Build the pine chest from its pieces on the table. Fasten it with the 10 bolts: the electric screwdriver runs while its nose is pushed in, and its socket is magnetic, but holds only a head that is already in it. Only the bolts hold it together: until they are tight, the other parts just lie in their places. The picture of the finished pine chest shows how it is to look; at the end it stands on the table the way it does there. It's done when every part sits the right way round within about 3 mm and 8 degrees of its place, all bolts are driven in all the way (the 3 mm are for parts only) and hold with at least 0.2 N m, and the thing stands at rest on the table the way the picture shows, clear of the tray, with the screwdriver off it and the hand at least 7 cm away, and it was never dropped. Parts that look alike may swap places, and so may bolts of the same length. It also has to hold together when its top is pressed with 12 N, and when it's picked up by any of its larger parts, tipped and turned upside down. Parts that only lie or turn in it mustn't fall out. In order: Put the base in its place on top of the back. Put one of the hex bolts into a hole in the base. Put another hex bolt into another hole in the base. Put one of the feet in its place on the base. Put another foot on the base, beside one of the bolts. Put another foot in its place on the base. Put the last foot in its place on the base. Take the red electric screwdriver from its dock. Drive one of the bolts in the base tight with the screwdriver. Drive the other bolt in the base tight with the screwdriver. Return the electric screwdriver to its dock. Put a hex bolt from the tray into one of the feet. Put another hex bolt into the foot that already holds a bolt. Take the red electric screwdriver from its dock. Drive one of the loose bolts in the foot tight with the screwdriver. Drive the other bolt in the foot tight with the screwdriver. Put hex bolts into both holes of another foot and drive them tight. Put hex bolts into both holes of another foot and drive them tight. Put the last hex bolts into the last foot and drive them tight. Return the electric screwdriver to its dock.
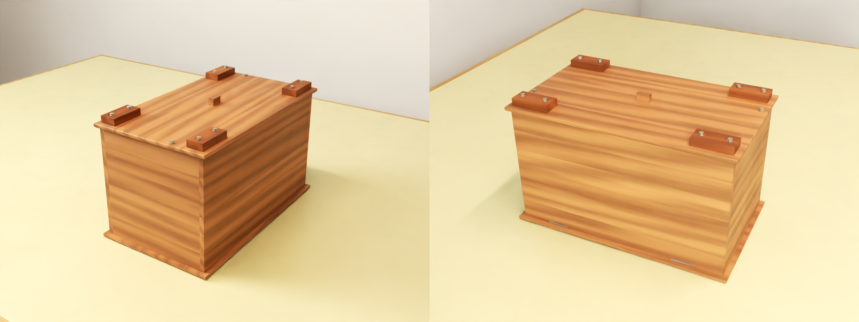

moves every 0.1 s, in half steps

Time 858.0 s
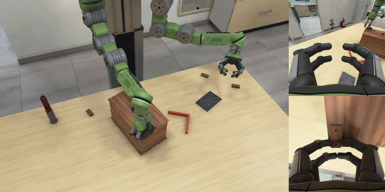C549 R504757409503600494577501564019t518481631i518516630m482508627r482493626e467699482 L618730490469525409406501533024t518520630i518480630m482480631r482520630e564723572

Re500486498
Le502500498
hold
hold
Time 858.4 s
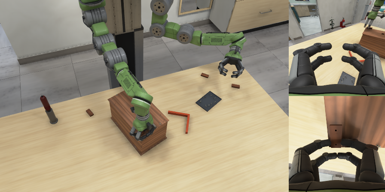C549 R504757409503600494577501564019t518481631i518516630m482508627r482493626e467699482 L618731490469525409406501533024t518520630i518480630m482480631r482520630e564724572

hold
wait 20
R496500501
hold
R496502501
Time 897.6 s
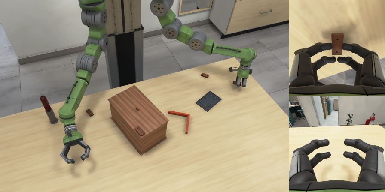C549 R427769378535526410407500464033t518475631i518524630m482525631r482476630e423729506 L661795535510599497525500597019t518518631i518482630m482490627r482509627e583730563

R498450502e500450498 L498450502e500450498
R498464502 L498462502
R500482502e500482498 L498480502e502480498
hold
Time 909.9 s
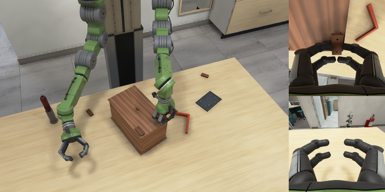C549 R427762378535526410407500464033t518475631i518524630m482525631r482476630e423722506 L531755432507600494579498561019t518518631i518482630m482490627r482509627e526699513

L499508506
L499502504
hold
hold
hold
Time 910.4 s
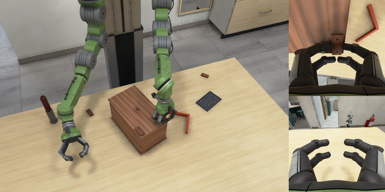C549 R427762378535526410407500464033t518475631i518524630m482525631r482476630e423722506 L530756432508600495579497561019t518518631i518482630m482490627r482509627e526700513

Le501488496
hold
hold
hold
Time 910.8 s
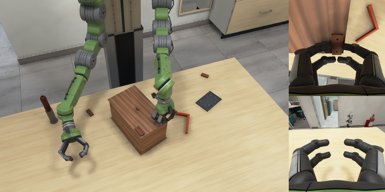C549 R427762378535526410407500464033t518475631i518524630m482525631r482476630e423722506 L530756432508600495579497561019t518518631i518482630m482490627r482509627e526698513

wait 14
L501500504
hold
L501502504
hold
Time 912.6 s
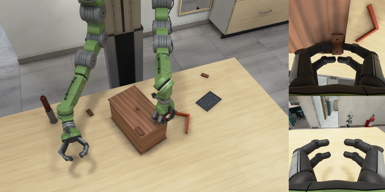C549 R427762378535526410407500464033t518475631i518524630m482525631r482476630e423722506 L530757432508600495579497561019t518518631i518482630m482490627r482509627e526699513

L501502504
L502502502
hold
L501500504
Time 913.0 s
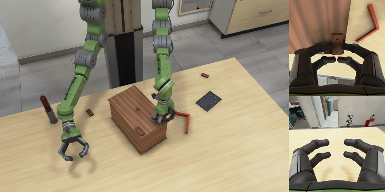C549 R427762378535526410407500464033t518475631i518524630m482525631r482476630e423722506 L530758432508600495579497561019t518517631i518482630m482490627r482509627e526699513

L501500504
hold
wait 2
Le499482496
Re500504498
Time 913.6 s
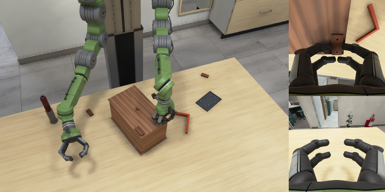C549 R427762378535526410407500464033t518475631i518524630m482525631r482476630e423721506 L530758432508600495579497561019t518517630i518482630m482490627r482509627e526698513

hold
Lt500492497i500510496m500503500r500498500
hold
hold
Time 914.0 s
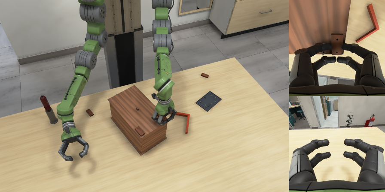C549 R427762378535526410407500464033t518475631i518524630m482525631r482476630e423722506 L530758432508600495579497561018t518517631i518483630m482492627r482508627e526697513

hold
Lt500493497i500510496m500499500
Lt500494497
Li500509497m500499501r500501501
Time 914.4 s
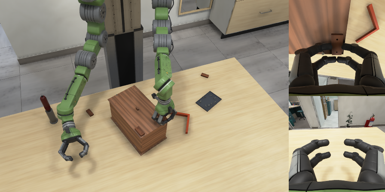C549 R427762378535526410407500464033t518475631i518524630m482525631r482476630e423722506 L531757432508600495579497561018t518516631i518483630m482492627r482508627e526697513

Li500508497m500499501
Lt500495497m500499501
Lm500499500r500501500
Li500507497r500502500
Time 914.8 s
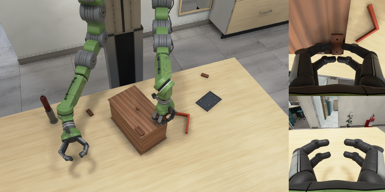C549 R427762378535526410407500464033t518475631i518524630m482525631r482476630e423722506 L531757432508600495579497561018t518516631i518483631m482491628r482508628e526697513

Lm500499500
Li500508497
Lt500494497i500509497m500501500r500499500
Li500510496m500502499r500498499
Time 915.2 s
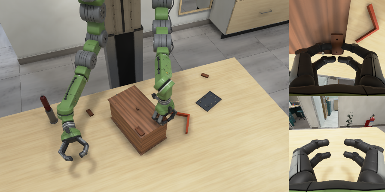C549 R427762378535526410407500464033t518475631i518524630m482525631r482476630e423722506 L531757432508600495579497561018t518516631i518483631m482491628r482510628e526697513

Lt500493497r500497499
hold
Li500509496r500499500
Lt500494497m500499501r500501501
Li500508497
Lr500502501
Lt500495497i500507497m500499500
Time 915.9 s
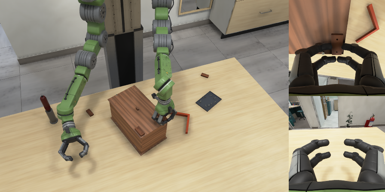C549 R427762378535526410407500464033t518475631i518524630m482525631r482476630e423722506 L530757432508600495579497561017t518516631i518483631m482491628r482509628e526697513

Lm500498500
hold
Lm500499500
Lt500494497i500508497m500501500r500499500
Li500509496r500499499
Lm500502499
hold
hold
hold
Li500508497m500500501
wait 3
Lm500499500r500501501
hold
hold
Lt500495497
hold
hold
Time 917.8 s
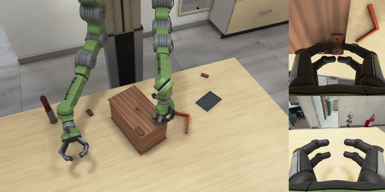C549 R427762378535526410407500464033t518475631i518524630m482525631r482476630e423722506 L530757432508600495579497561018t518516631i518483631m482491628r482509628e526697513

Lt500494497
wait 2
Lt500497499i500504499
Lt500501500i500501500
Li500499500m500499500r500501500
Lt500502500i500498500m500498500r500502500
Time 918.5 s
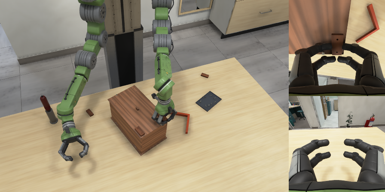C549 R427762378535526410407500464033t518475631i518524630m482525631r482476630e423722506 L530758432508600495579497561018t518517631i518483630m482490628r482510628e526697513

Lt500503500i500496500m500497500r500503500
Lt500504500i500495500m500496500r500504500
Lt500510501i500489500m500488501r500512501
Lt500510502i500489501m500489502r500511502
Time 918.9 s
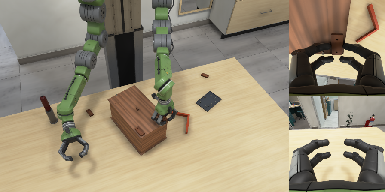C549 R427762378535526410407500464033t518475631i518524630m482525631r482476630e423722506 L531758432508600495579497561032t518524631i518476630m482482629r482518629e526697513

Li500490501m500491502r500509502
Lt500500499i500493501
Lt500497498
Lt500496498
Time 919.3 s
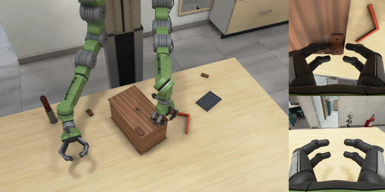C549 R427762378535526410407500464033t518475631i518524630m482525631r482476630e423722506 L531758432508600495579497561040t518526631i518470630m482476630r482524630e526697513

Li500498501r500501500
Lt500499500
Li500499501
Li500500502
hold
Li500501502
hold
L501502504
Li500501501
hold
hold
Li500501501
hold
hold
Li500502501
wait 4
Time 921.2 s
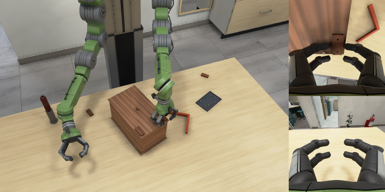C549 R427762378535526410407500464033t518475631i518524630m482525631r482476630e423722506 L530757432507600495579498561035t518525630i518473631m482476630r482524630e526697513

Li500500501
hold
hold
hold
hold
hold
Li500499501
hold
hold
hold
hold
L501502504500500498500
hold
hold
hold
Li500499501
hold
hold
hold
hold
hold
Li500498501
hold
hold
hold
hold
hold
hold
hold
hold
hold
hold
hold
hold
Li500498502
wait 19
Li500498502
hold
hold
hold
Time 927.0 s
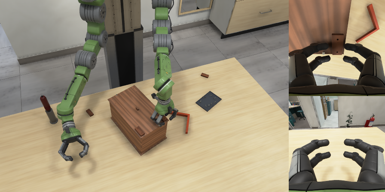C549 R427762378535526410407500464033t518475631i518524630m482525631r482476630e423722506 L530757432508600495579497561036t518525630i518473630m482476630r482524630e526697513

hold
hold
hold
hold
hold
hold
hold
hold
hold
hold
hold
hold
hold
hold
hold
hold
hold
hold
hold
hold
hold
hold
hold
Li500497502
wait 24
Li500497501
hold
hold
hold
hold
Li500498502
hold
hold
hold
hold
hold
hold
hold
hold
Li500498502
hold
hold
hold
hold
hold
hold
hold
hold
hold
hold
L503496505
L503490505
L511476510500498500500e506502503
